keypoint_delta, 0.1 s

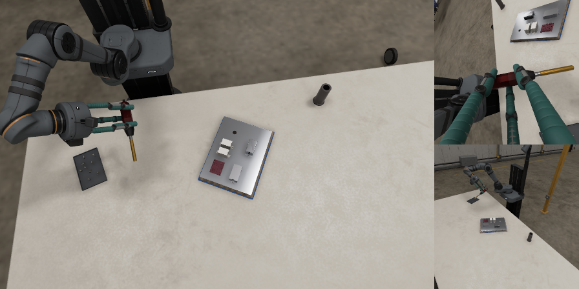R -295 759 428, 64 64 43, 52 5 -85, 45. Base. Camera 1002, -2 92 40, 100 2 0

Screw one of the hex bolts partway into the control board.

R485511487500498496472518519
